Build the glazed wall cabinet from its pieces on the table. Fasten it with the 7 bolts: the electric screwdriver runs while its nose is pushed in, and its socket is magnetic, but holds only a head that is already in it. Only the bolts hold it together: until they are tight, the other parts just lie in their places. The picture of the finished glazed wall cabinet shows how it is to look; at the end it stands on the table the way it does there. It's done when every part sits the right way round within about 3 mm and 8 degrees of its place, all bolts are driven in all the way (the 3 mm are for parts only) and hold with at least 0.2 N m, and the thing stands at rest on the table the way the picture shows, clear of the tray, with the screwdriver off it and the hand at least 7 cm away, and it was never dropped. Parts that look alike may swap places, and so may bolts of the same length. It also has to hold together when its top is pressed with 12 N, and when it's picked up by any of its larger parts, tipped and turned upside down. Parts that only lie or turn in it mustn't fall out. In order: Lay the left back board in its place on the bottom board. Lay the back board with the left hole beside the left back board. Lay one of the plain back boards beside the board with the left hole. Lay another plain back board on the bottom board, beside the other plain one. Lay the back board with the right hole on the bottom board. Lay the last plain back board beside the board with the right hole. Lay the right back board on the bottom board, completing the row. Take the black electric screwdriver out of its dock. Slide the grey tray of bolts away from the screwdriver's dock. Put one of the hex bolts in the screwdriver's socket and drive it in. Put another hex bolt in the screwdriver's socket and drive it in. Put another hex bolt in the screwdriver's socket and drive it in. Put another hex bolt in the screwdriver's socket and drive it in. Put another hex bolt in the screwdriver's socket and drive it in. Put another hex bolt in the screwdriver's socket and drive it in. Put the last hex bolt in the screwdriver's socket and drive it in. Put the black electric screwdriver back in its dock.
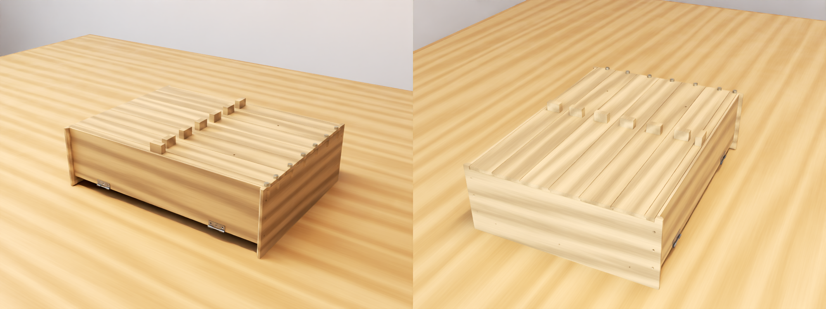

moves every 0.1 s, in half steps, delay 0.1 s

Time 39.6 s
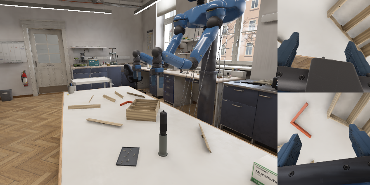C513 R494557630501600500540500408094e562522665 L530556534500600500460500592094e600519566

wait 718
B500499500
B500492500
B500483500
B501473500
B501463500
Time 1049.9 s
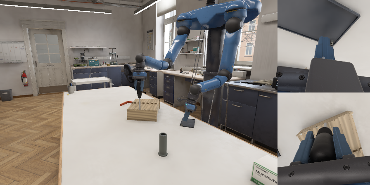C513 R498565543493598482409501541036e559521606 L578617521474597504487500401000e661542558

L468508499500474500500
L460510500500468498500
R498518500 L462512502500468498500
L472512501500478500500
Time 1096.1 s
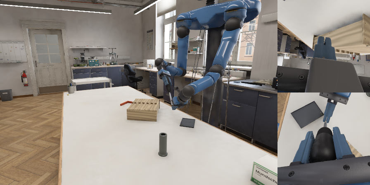C513 R556559560524572435427469439036e601543645 L560598535476570567404494472001e637532539

R503506490
R503508488500500500500
R503506490 L502498500
R503504494
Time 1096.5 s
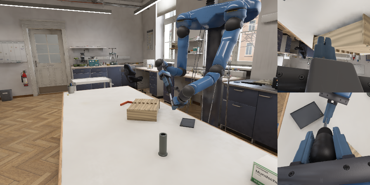C513 R557561557524572435427469439036e601543645 L560598535476570567404494472001e637532539

hold
hold
R502500500500502498500
R502500500501514490500
R502498498504526482500
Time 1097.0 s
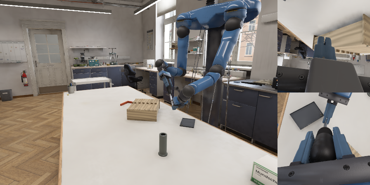C513 R557562557524572435425470440036e602543646 L560598535476570567404494472001e637532539

R500498498504530480500
R500500498504530480500
R500500498504532478500
R500500498504532478500
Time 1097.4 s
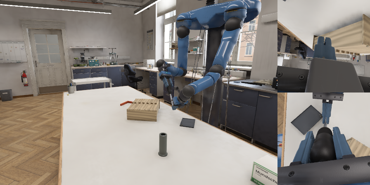C513 R557561557519571432410484458036e604543647 L560598535476570567404494472001e637532539

R500500500502530478500
R500500500502530480500
R500500498504530478500
R498500498504532478500
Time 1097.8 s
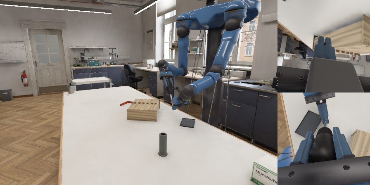C513 R556561557514570430402500481036e606543649 L560598535476570567404494472001e637532539

R498500498504532478500
R498500498504530480500
R498500500504530480500
R498500500504530480500
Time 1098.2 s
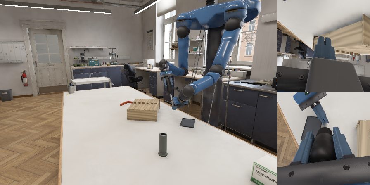C513 R556561556509571430401517505036e607543651 L560598535476570567404494472001e637532539

R500500500501518488500
R500500500500506496500
hold
hold
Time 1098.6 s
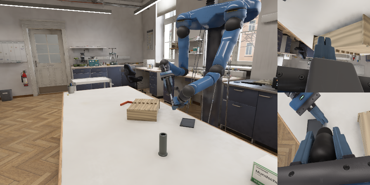C513 R555561557506571430404524516036e608543651 L560598535476570567404494472001e637532539

hold
R502500498
hold
hold
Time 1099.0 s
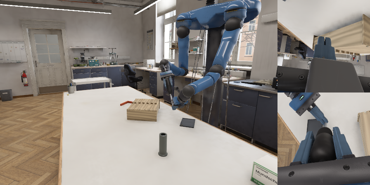C513 R555561557506571430404524516036e608543651 L560598535476570567404494472001e637532539

hold
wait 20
R500498502
R500496504
R500494504
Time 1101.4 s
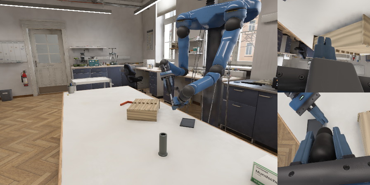C513 R555561557506571430404524516036e608543651 L560598535476570567404494472001e637532539

hold
R500498500
R500500498
R502500498
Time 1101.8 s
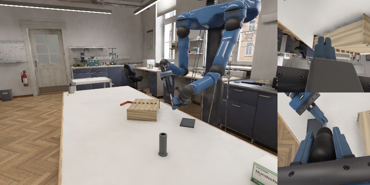C513 R555561557506571430404524516036e608543651 L560597535476570567404494472001e637532539

hold
R502500498497490506500
R502500498496478516500
R502498498496470520500
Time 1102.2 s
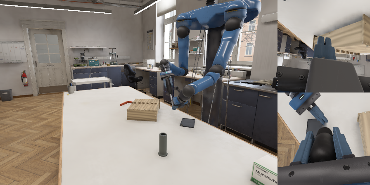C513 R556562557507571430403520511036e607543651 L560598535476570567404494472001e637532539

R502498500496468522500
R502498500494468522500
R502498498494470522500
R502498498496470520500
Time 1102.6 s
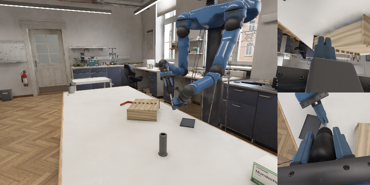C513 R556561557513570430401504487036e606543649 L560598535476570567404494472001e637532539

R504498500496468520500
R504498502496468522500
R502498502494470522500
R502496502496470520500
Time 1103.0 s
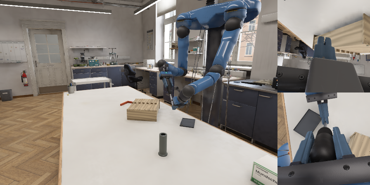C513 R556562556518570431408488464036e604543647 L560598535476570567404494472001e637532539

R502496502496468520500
R504496502496468522500
R504496502496470522500
R502496502497478514500
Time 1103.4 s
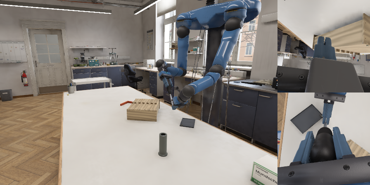C513 R557562557523572434422473444036e601543645 L560597535476570568404494472001e637532539

hold
hold
hold
hold
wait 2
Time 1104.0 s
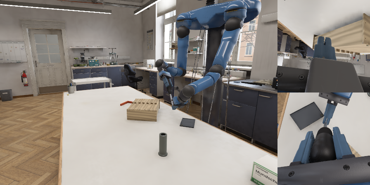C513 R557562557524572435427470439036e601543645 L560597535476570568404494472001e637532539

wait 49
L500502500500500500514
L500502500500500500507
hold
hold
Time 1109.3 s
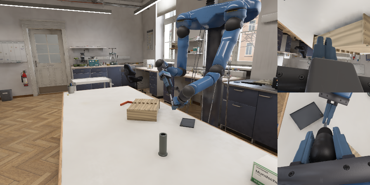C513 R557561557525572435427470439036e601543645 L560598535476570568404494472015e637532539

L502496498
L505482486
L510474477496504502500
L513478471489514505500
